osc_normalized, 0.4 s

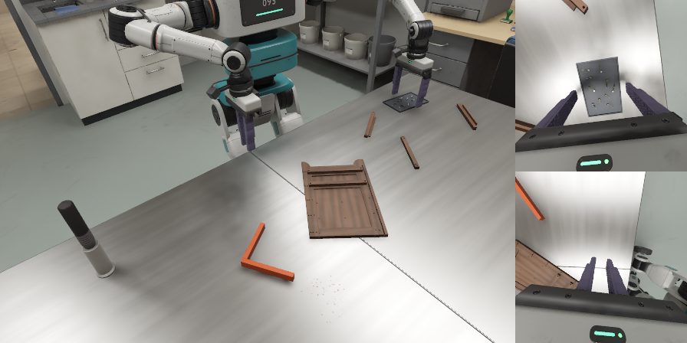R 454 -251 129, 1 0 -100, -100 -6 -1, 25. L 371 472 25, 0 0 -100, -100 2 0, 118. Base. Camera 1229 -548 703, -71 29 -64, 44 89 -8

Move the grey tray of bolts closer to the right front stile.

[-0.068, -0.111, 0.013, 0.008, 0.004, 0.060, 0.61, -0.001, 0.001, -0.051, -0.005, 0.004, 0.011, -0.84, 0.000, 0.000, 0.000]
